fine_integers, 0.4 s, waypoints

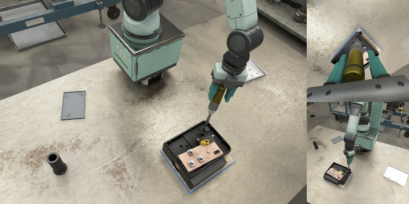R 418 13 233, 6 -7 -100, 62 78 -2, 46. Camera 662 -489 829, -46 40 -80, 57 82 8
41817,1350,23335,10082,28900,-757,4625

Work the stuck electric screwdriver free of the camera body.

41415,880,23328,10063,28797,-426,4623
